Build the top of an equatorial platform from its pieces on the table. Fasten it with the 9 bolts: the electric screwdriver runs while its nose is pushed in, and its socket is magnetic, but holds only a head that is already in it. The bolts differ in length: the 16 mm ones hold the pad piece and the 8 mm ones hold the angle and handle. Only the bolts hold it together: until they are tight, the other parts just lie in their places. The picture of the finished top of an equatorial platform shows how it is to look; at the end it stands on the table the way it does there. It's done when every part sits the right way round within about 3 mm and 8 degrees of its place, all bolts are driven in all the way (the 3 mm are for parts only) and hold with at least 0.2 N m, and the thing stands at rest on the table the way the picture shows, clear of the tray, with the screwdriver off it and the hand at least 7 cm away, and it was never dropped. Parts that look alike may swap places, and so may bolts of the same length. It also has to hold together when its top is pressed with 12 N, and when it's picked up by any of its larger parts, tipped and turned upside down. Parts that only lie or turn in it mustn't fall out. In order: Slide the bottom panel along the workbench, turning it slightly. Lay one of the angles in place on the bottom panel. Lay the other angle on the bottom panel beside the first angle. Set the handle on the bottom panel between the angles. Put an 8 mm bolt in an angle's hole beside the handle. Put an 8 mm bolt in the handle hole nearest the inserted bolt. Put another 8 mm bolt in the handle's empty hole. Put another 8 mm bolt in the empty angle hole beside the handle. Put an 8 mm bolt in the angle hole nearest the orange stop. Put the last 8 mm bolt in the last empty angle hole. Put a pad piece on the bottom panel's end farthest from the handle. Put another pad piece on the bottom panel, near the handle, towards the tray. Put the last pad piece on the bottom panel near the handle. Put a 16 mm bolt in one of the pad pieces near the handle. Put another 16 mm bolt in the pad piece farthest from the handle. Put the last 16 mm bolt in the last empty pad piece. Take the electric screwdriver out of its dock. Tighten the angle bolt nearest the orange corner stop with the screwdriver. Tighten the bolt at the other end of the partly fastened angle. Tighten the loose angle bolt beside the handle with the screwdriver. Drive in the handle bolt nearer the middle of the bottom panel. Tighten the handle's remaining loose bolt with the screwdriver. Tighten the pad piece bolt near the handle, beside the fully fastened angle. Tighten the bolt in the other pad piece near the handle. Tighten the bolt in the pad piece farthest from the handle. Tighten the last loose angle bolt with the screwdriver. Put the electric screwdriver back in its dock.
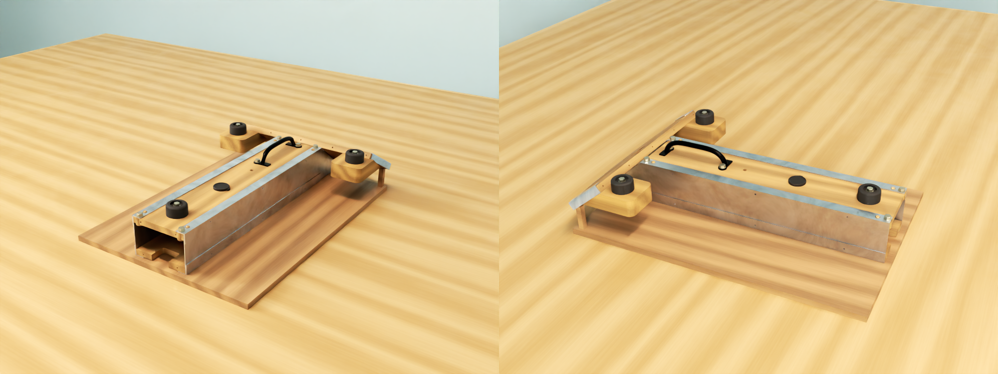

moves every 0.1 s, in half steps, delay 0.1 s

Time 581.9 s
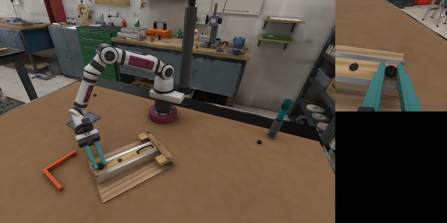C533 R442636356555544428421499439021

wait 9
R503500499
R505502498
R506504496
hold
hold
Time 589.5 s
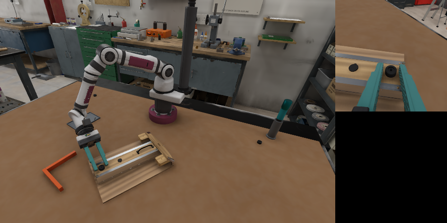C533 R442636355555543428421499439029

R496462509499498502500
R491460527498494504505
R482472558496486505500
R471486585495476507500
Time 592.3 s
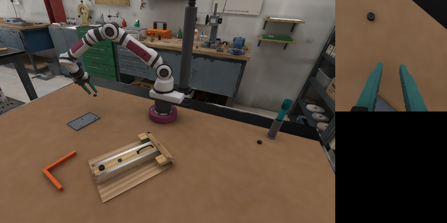C533 R391627491517590539597477511031

R459508602487444521500
R459512602490448520500
R460520600490456518500
R464534587494464515500
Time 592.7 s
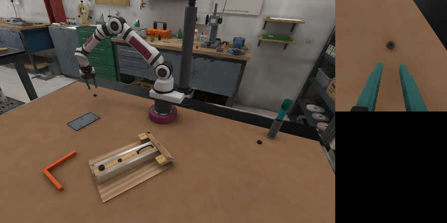C533 R383630512491594532588492547031

R477554555496476509500
R489566526500484506500
R496560509500492504500
R497546503
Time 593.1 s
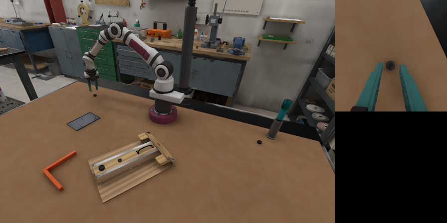C533 R379641522482595526580498561031

R497532501
R498518499
R500508500
hold
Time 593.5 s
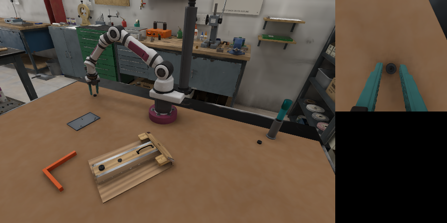C533 R378647522481595526579499561031

hold
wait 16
R500504500
R500506500
R499508502
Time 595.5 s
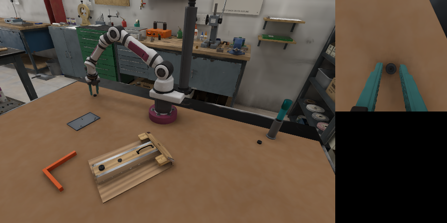C533 R378647522481595526579499561031

R499510502
R499510502
R497508501
R498506499
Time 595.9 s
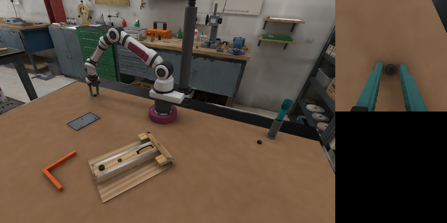C533 R378649523481595526579499561031

R500502500
hold
R500500500500500500494
R500500500
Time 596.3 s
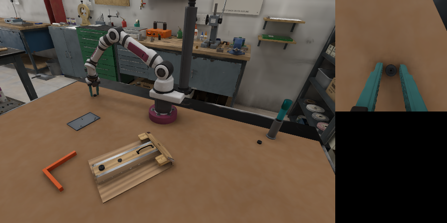C533 R378650523481595526579499561031

R500500500500500500494
R500500500499500502494
R500500500500500500494
R500500500500500500500
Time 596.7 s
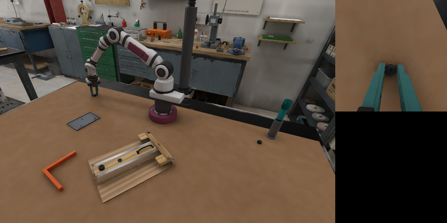C533 R378650523481595526579499561021

hold
R500500500500500500494
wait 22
R500498500
R500490500
R500478500
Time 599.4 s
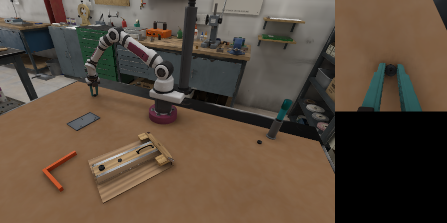C533 R378650523481595526579499561021

R499460497
R501442492500504500500
R512428481500512500500
R523426466498520499500
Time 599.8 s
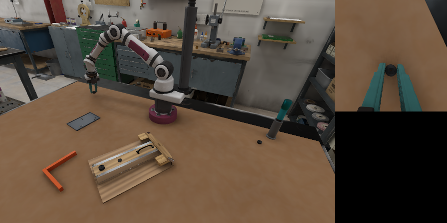C533 R378644522480594526579500561021

R537446442499530497500
R550468423499538497500
R557484411499542497500
R561490406497546497500
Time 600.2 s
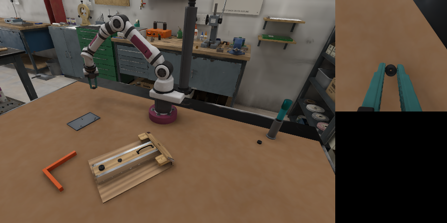C533 R385630511485594530590500544021

R564496405497548497500
R565498406497548497500
R567500407497546497500
R566500404497546497500
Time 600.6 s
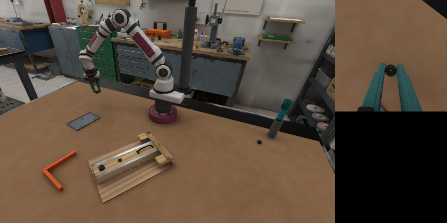C533 R396629494495594533599500516021

R564500403496548498500
R562500404496548498500
R562500404497548497500
R563500403495548496500
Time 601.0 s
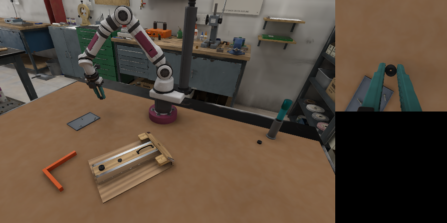C533 R409628474505595532599500483021

R561500400494548498500
R561502400496548498500
R563502401497548497500
R565504402497548497500
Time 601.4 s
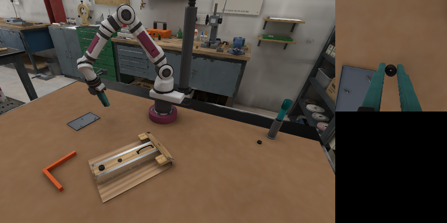C533 R421628454516595527588499452021

R567504402494548498500
R568504405494548498500
R573504409495548496500
R579502416497548497500
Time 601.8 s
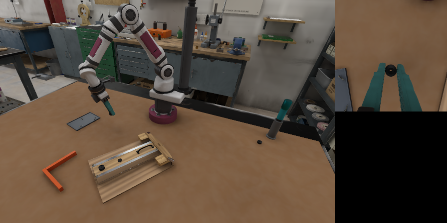C533 R436628431525595519564499423021

R584500425496548498500
R589498433497548497500
R595498438495546496500
R598500443497542497500
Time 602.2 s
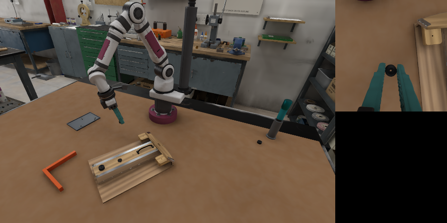C533 R452629416529595509535498406021

R598504452497534497500
R592508461497526497500
R571516471497516497500
R546524483497510497500
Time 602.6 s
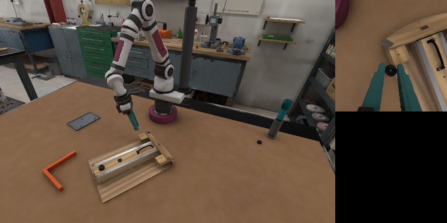C533 R471629406531595501512497401021

R524528490
R508526497
R501520498500500500500
R498514499
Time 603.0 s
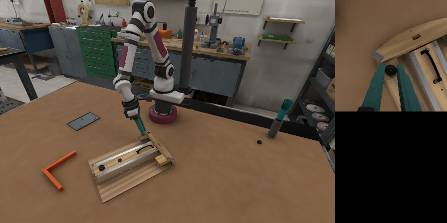C533 R477635403532595499507496400021

R500512500
R499508502
hold
R500500500
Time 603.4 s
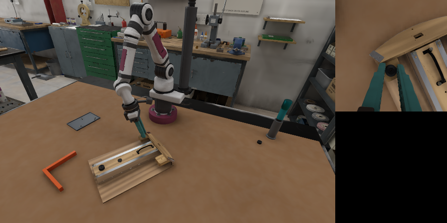C533 R477637403532595499507496400021

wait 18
R500502500
R500504500
R500504500
hold
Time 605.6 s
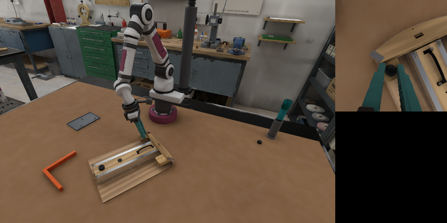C533 R477638403532595499508496400021

hold
hold
hold
hold
hold
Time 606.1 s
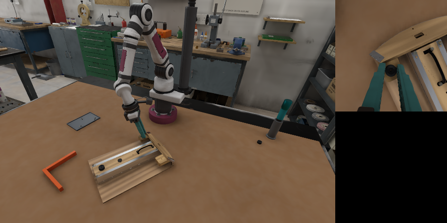C533 R477638403532595499508496400021

hold
hold
hold
hold
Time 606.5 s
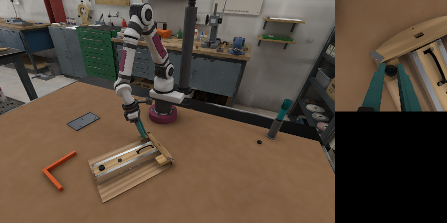C533 R477638403532595499508496400021

hold
R500502500500500500514
R500502500500500500508
hold
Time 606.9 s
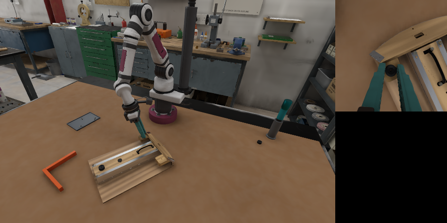C533 R477638403532595499508496400021

R500500500
hold
hold
hold
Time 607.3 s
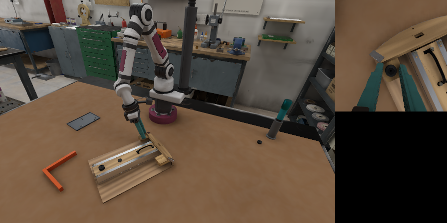C533 R477638403532595499508496400029

hold
R500498500
R500490500
R501480498500500500505
R506462496500498500500
R519454491498492499500
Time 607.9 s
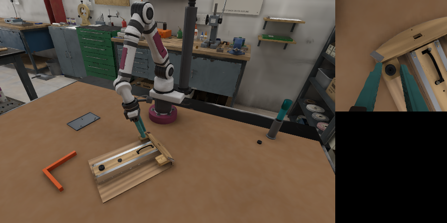C533 R477635403532595499508496400034

R552468480493480497497
R583486472489466495500
R600496464483452493500
R601498462479442489500
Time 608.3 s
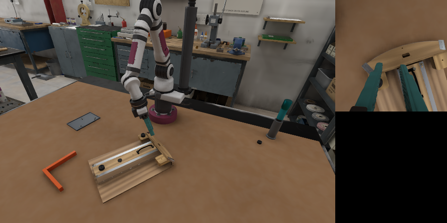C533 R490629399533594500525491404031

R599500470475438487500
R598498483475436487500
R600498494473436487500
R600498501473436487500
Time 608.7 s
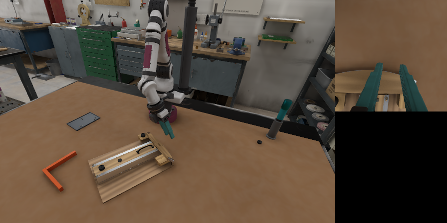C533 R511629393539592501562474426031

R598498509471436486500
R597496517471436486500
R594496520471438486500
R593498522471438486500
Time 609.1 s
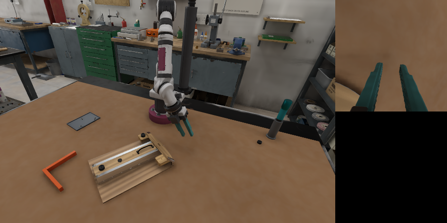C533 R529628396545589502582459461031

R592500519469438485500
R593502517469438485500
R595500516468438482500
R600498516468438482500
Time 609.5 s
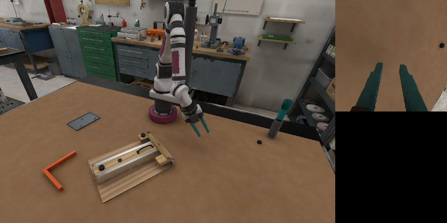C533 R551628401552585506584448515031

R600496516467440482500
R598496515467442480500
R597496512467442480500
R598498509465442479500
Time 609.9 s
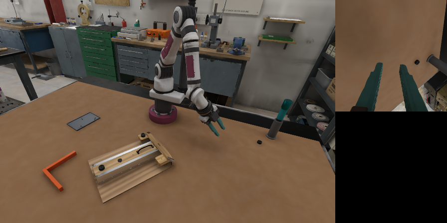C533 R571627405559580510561447559031

R602500510465442479500
R604502511464444476500
R603502513464444476500
R603502513463446474500
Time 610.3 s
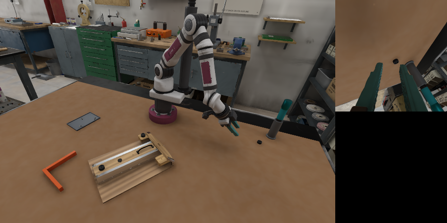C533 R592627408565574517524459588031

R603504513463446474500
R603506513464448472500
R601512512466452473500
R595524512469458476500
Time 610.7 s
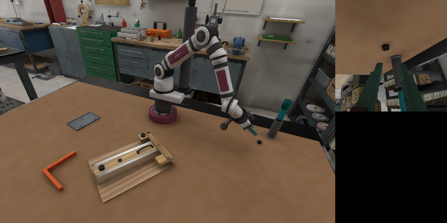C533 R610628411569569524487479597031

R570544508477470482500
R542562503484482487500
R517560501490492492500
R504548502
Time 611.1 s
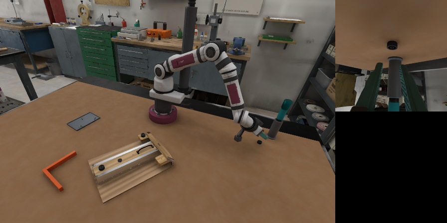C533 R625639413571564530462499592031

R497534501
R498522499
R498512499
R498504499500500500500
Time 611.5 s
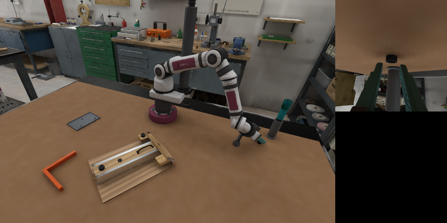C533 R625645414572563529462501592031

hold
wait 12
R500502500
R502504501
R502508501
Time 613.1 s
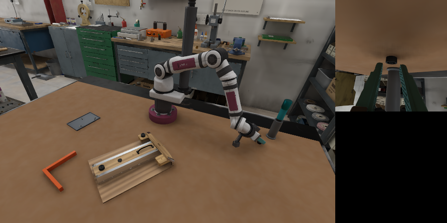C533 R624645414572563529462501592031

R500510500
R500510500
R500510500
R500508500
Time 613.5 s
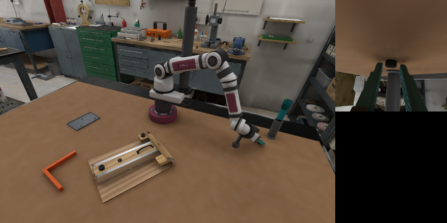C533 R625647414572563529462501592031

R500504500
hold
R500500500500500500494
hold
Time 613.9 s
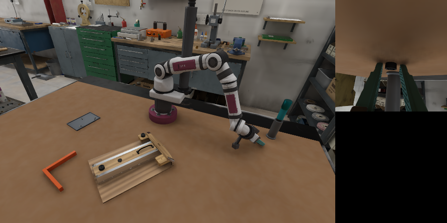C533 R625648414572563529462501592031

R500500500500500500494
R500500500500500500494
R499500502500500500494
hold
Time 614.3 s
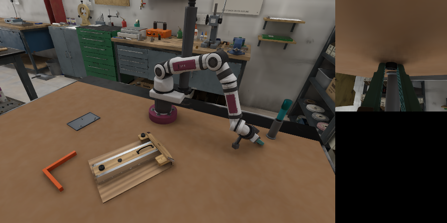C533 R625648414572563529462501592021

R500500500500500500494
hold
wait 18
R500496500
R500486500
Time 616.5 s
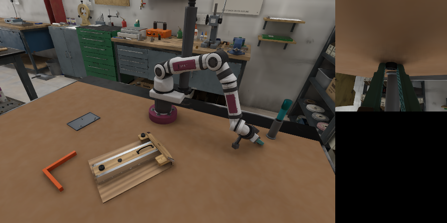C533 R625648414572563529462501592021

R496472498499500502500
R494456493500500506500
R481456483497502516500
R461470469493504527500
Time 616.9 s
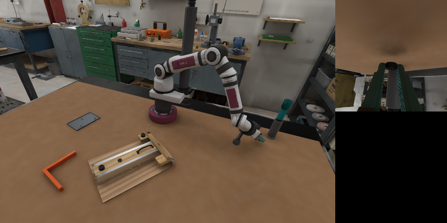C533 R624643413571565529462501592021

R448486459491504537500
R445494455489504541500
R447498456489506541500
R447500460489506541500
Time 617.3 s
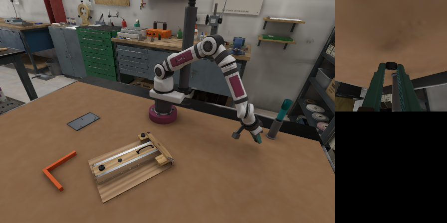C533 R615639406555580523465497593021

R447502460489506541500
R444502457489506543500
R441502454488506545500
R434500451486506548500
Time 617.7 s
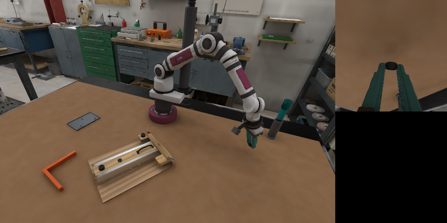C533 R604639397531594515470495595021

R427500446486506553500
R419504440484508558500
R413506433482508564500
R408506429480508568500
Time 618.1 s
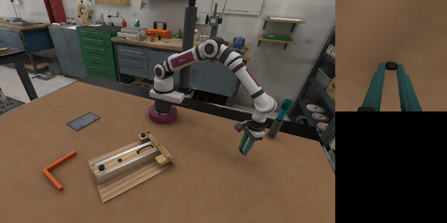C533 R589639386496600506476494597021

R404506429482508568500
R405508432481508566500
R417512444484508554500
R440522462489504537500
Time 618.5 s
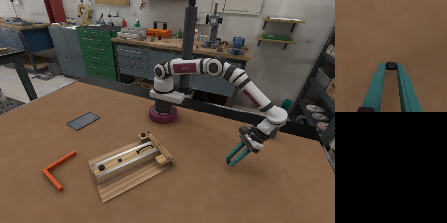C533 R568641370449586495485497599021

R464530478493502521500
R484532491498500510500
R496526498
R502520501
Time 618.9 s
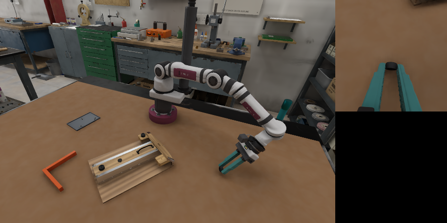C533 R561646366438578493487499599021

R502516501
R502510501
R502506501
hold
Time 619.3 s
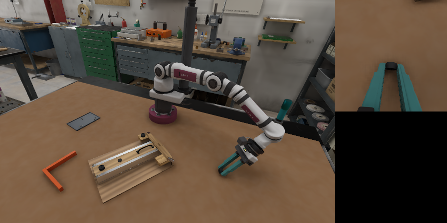C533 R561649366438578493487499599021

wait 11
R500500500500500500514
R500500500500500500510
hold
hold
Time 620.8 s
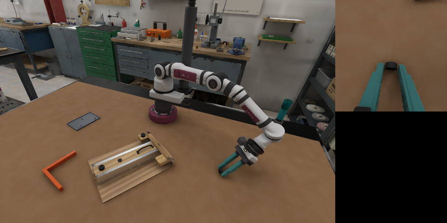C533 R561650366438578493487499599033

hold
hold
hold
hold
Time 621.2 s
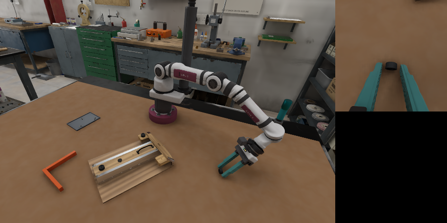C533 R561650366438578493487499599031

hold
R499494502
R499492502
R501494503
hold
